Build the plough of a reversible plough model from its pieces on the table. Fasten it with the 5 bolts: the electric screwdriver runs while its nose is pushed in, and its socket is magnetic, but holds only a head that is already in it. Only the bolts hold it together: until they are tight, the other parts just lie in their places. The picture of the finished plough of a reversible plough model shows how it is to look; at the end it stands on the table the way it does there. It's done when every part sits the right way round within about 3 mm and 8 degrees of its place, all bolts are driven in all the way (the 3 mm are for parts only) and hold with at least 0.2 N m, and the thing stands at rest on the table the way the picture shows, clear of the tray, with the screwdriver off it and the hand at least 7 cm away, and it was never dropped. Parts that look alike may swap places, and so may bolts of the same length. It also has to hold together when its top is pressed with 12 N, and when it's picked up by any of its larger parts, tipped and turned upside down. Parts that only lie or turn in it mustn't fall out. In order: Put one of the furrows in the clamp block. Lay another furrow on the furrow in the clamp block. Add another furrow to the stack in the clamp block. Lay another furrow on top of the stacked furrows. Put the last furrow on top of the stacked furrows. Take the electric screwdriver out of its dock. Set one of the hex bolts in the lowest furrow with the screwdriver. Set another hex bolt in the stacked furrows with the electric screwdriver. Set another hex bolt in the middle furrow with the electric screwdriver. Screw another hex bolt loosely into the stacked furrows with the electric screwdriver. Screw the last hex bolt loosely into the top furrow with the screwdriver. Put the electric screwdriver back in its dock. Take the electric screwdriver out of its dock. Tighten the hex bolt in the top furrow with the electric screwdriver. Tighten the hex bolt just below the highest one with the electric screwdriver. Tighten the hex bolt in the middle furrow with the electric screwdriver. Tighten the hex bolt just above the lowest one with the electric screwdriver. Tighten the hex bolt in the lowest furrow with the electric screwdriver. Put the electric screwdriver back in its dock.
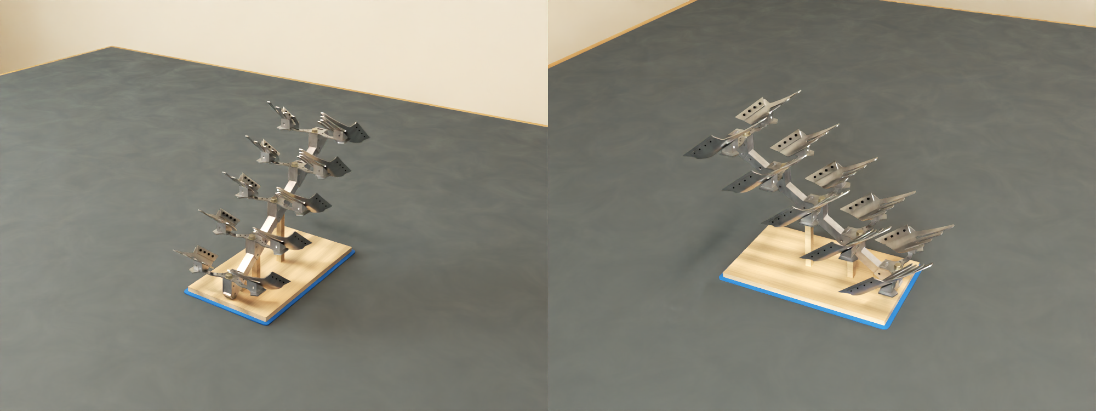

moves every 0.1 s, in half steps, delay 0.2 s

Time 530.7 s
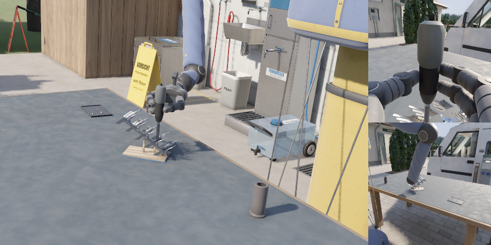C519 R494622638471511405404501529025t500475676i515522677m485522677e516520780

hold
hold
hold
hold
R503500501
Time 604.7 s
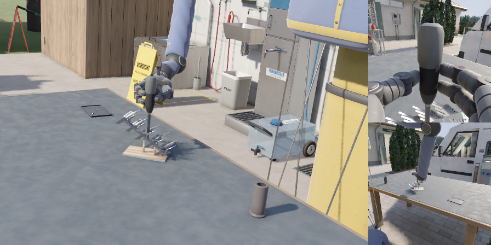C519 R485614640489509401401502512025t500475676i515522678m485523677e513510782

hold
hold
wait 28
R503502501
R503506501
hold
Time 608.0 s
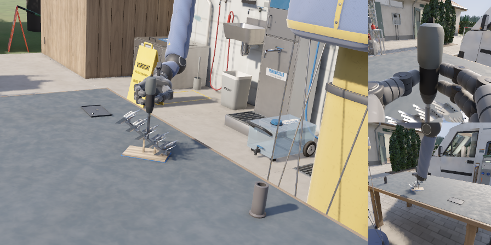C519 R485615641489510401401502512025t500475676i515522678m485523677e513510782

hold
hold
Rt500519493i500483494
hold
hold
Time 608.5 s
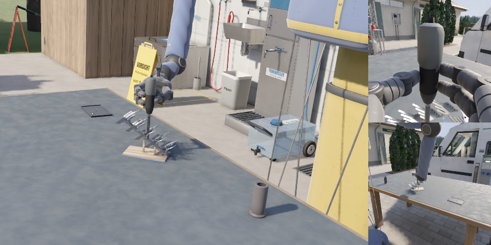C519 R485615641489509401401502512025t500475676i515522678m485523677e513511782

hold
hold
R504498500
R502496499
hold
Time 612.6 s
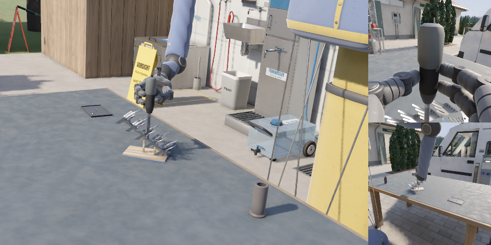C519 R486615640488510401401497512025t500475676i515522678m485523677e513510782

R535504493507500531500
R535506493506500529500
R532506495504500526500
R526508496505500523500
R515504498504500514500
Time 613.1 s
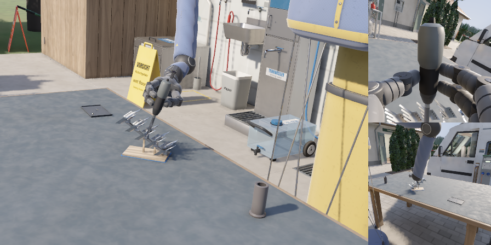C519 R495616638485512402405469511025t500475676i515522678m485523677e513511781

R507500500
R504496500
R504492500
R506486499
R508480498
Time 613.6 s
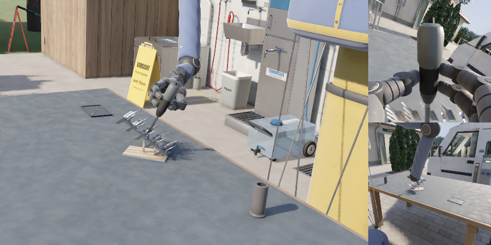C519 R498617638484512402408462510025t500475676i515522678m485523677e513512782

R512476497
R512474497
R510480497
hold
hold
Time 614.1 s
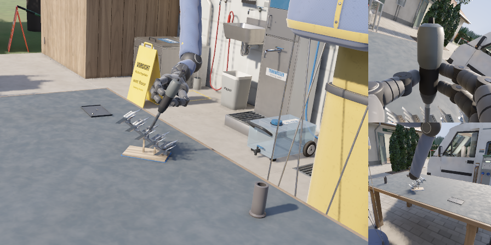C519 R500612638484513402408461510025t500475676i515522678m485523677e514509784

hold
hold
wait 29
Ri500483493
hold
hold
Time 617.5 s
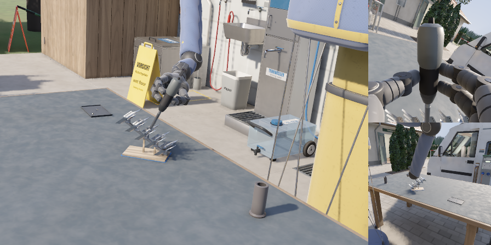C519 R500612638484512402408461510025t500475676i515522678m485523677e514509784

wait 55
Ri500484494
hold
hold
hold
hold
hold
hold
hold
hold
hold
hold
hold
hold
hold
hold
hold
hold
hold
hold
R503494501
R503482501
R502464499
R501440497503500501500
R496420498509500499500
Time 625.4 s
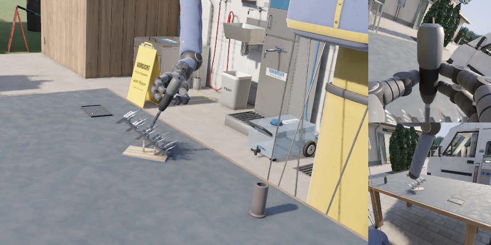C519 R500610638484512402408462510025t500475676i515522677m485523677e514506785

R486418492526500496500
R473424486541500494500
R469450484549498492500
R467482485553498491500
R466502486553498491500
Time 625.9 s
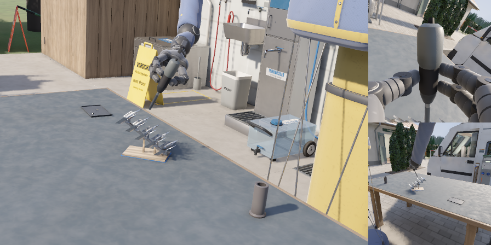C519 R495592635484534407407463502025t500475676i515522677m485522677e519485795

R465510488553498491500
R463516489554500493500e447508450
R464524491556500492500
R461530493565500491500
R458536500569496494500
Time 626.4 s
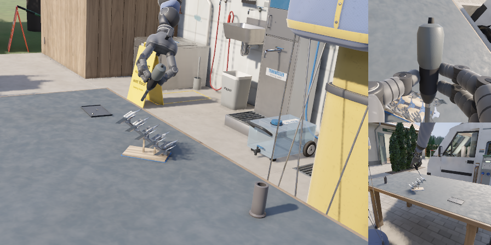C519 R486597633490576435404475485025t500475676i515522677m485522677e510485787

R465544512568488496500
R483544529559476502500
R503534552546458507500
R520524572532444511500
R528518581519438512500
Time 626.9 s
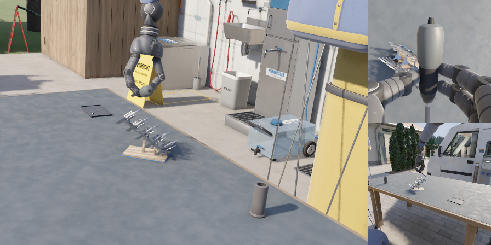C519 R478608640496598479408488463024t500475676i515522677m485522677e489490760

R528516588513436511500
R520512591511436510500
R512510593511436510500e545476564
R505510602511436507500
R497508607511436507500
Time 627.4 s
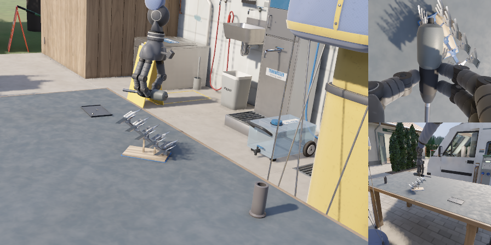C519 R483614664493599491446489416024t500475676i515522677m485522677e497487772

R486506609511436507500
R478502611511436507500
R469500612512436504500
R461498613512434504500
R451496609513434506500
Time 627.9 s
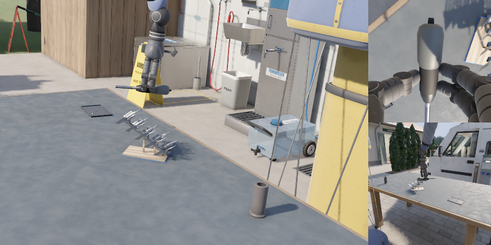C519 R479617694491600497506497400024t500475676i515522677m485522677e514479790

R443494607513436506500
R435490602514436503500
R429488599515436502500
R422486591515436502500
R417482583515436502500
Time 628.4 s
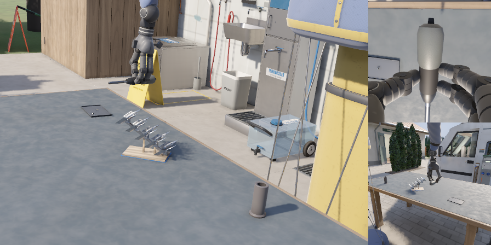C519 R463616724488599502563509423024t500475676i515522677m485522677e525473800

R411478577515436502500
R406476569515434502500
R404476558517434501500
R403476549517436501500
R403476537518436499500
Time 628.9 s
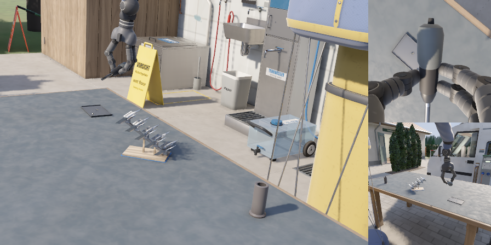C519 R436612748485599507597516482024t500475676i515522677m485522677e524472799

R403476528519436500500
R404476518519436500500e450516456
R408480511520436498500
R401480502521430497500
R411500495521436497500
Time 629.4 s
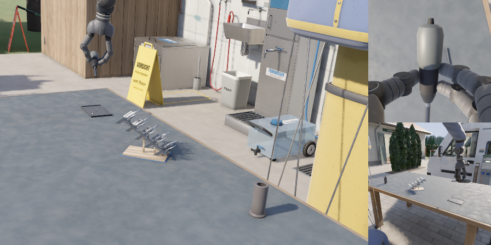C519 R413608756483598512593512534024t500475676i515522677m485522677e513476790

R430538493520446498500
R450568491515458498500e445536433
R474588492507476500500
R493592492504490502500
R505594497
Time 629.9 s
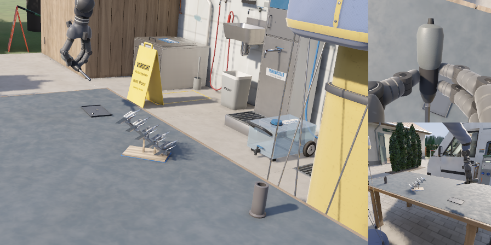C519 R391621756480597516563500577024t500475676i515522677m485522677e499484775

R505584497
R505572497
R507556496
R506538499
R505522497
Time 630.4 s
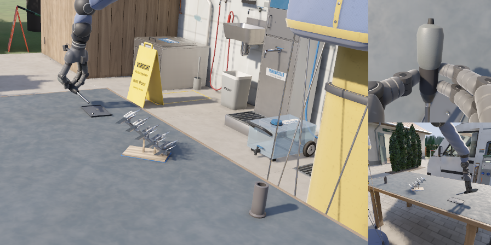C519 R391642756480596517562499578024t500475676i515522677m485522677e495495766

R503506498
hold
R503494498
hold
hold
hold
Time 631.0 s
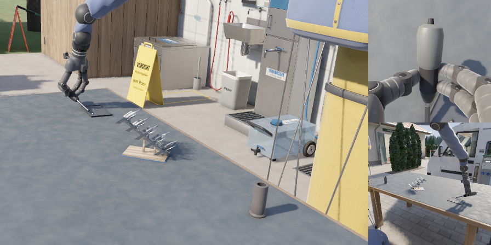C519 R391648755479596517562500578024t500475676i515522677m485522677e494497765

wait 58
R510496494498500501500
R519498489497500499500
R522500487e494506490
R520504486499500498500
R516504488497500499500
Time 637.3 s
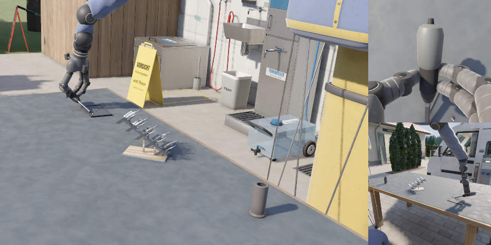C519 R394649753480597516562500578024t500475676i515522677m485522677e495497766

R515502493
R514496492
R518492487500500500500
R520492486
R517494490
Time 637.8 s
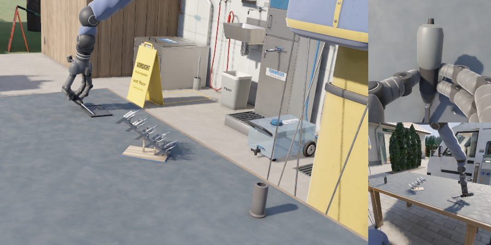C519 R397650751480597515562501578024t500475676i515522677m485522677e495496767

R514496492
hold
R500494500
R495494503
R494494506
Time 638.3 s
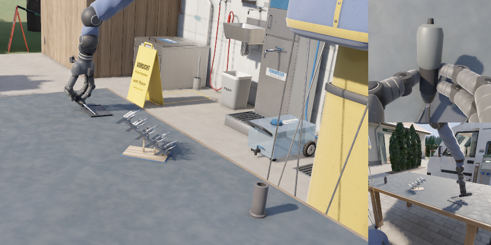C519 R399650749480597515562501578024t500475676i515522677m485522677e496496768

R494494506
R498494504
hold
hold
hold
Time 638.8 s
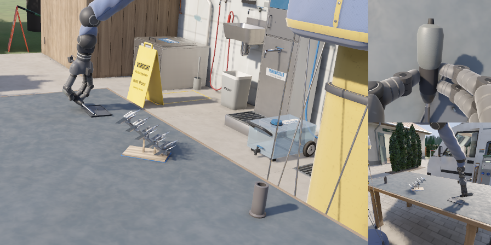C519 R397650751480597515562501578024t500475676i515522677m485522677e495496767

hold
hold
hold
hold
hold
hold
hold
hold
hold
hold
hold
hold
hold
hold
hold
hold
hold
hold
hold
hold
hold
Rm500486495
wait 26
R504494500500502500500
R513494502500508500500
R517494501501510502500
R517494501501508502500
R514494496500504500500
R510494494t500520492
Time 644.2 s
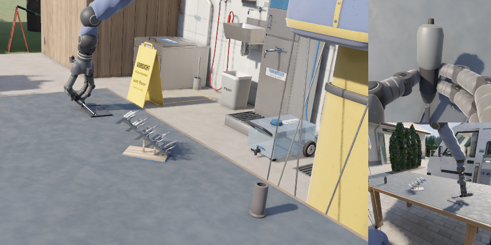C519 R399650751481597516566501575024t500475676i515522677m485522677e496496768

R508494493
hold
R502494496500498500500
R498494492500490500500
R492494486500484500500
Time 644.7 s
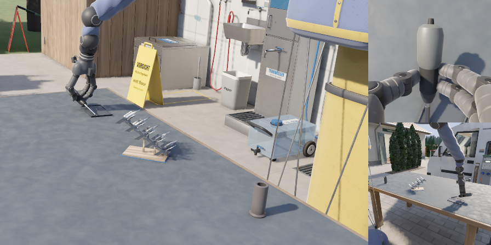C519 R401650750481597516567500575024t500475676i515522677m485522677e496496768

R489494481500478500500
R487494478500476500500
R488494477500476500500
R488492477501474502500
R491494477499474503500
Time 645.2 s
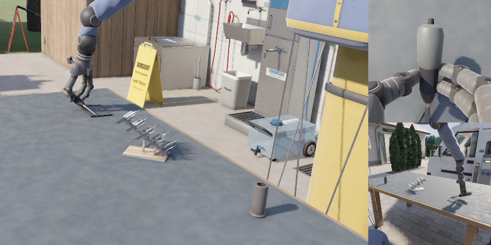C519 R397650746480597512552500585024t500475676i515522677m485522677e495496766

R494494478499476503500
R494494478501476502500
R495492477500476500500
R496494474500474500500
R497494472500474500500
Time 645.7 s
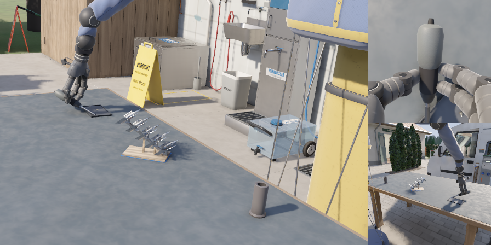C519 R394650739477597507531500595024t500475676i515522677m485522677e494496765

R498494473498476501500
R501494474498476501500
R502494476500474500500e488502479
R502494473500474500500
R502492473499476503500
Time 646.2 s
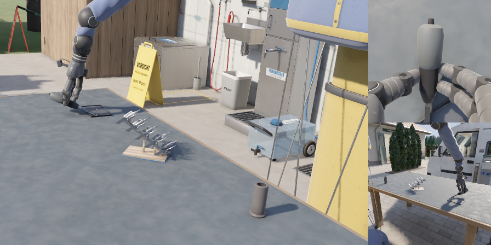C519 R393650732476597501507501600024t500475676i515522677m485522677e492495763

R506494475499478503500
R507494481500482500500
R506494487500488500500
hold
R506494499
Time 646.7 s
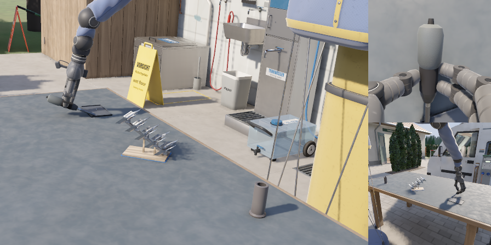C519 R393650726476597496486501599024t500475676i515522677m485522677e492494762

R511492503
R516492507
R517494509
R522494510
R529494513
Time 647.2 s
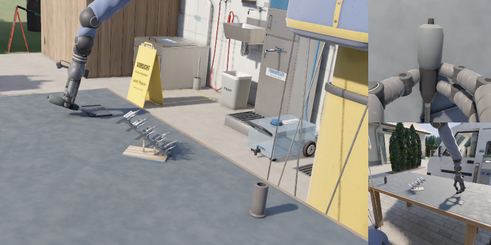C519 R395650726476597496485501599024t500475676i515522677m485522677e493494765

R532494518
R533494515
R531494516
R529494513
R523494512
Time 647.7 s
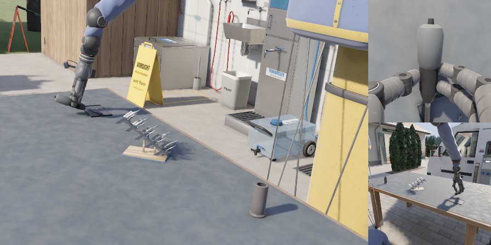C519 R402650730476597496485501599024t500475676i515522677m485522677e497491771

R517494509
R511494507
hold
R501494497
R496494493
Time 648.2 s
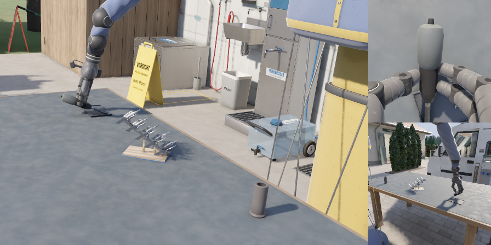C519 R407650733476597496485501599024t500475676i515522677m485522677e500490774

R493494492
R491494494
R495494496
hold
hold
